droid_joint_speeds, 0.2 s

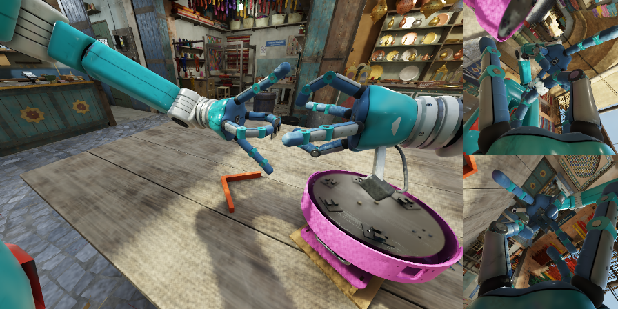R joints 40 16 -40 93 102 -46 -58, 409 107 254, -9 99 -9, -1 9 100, 33, tips 0 -24 111, 96 0 108, 0 23 111, -96 0 108. L joints 59 69 -88 107 20 44 -45, 389 128 238, 0 -100 0, 100 0 0, 17, tips 0 15 111, 84 0 118, 0 -15 111, -84 0 118. Torso joints 466. Base. Head 35 30. Camera 151 52 325, 71 49 -50, 57 -82 0

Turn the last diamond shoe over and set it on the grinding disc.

[-0.41, -0.13, -0.10, 0.21, -0.25, 0.44, -0.10, 0.74, 0.000, 0.000, 0.000, 0.000, 0.000, 0.000, 0.000, 0.000, 0.000, 0.000, 0.000, 0.000, 0.00, 0.00, 0.00, -0.01, 0.00, 0.00, 0.00, 0.98, 0.000, 0.000, 0.000, 0.000, 0.000, 0.000, 0.000, 0.000, 0.000, 0.000, 0.000, 0.000, 0.000, 0.000, 0.000, 0.00, 0.00, 0.00]
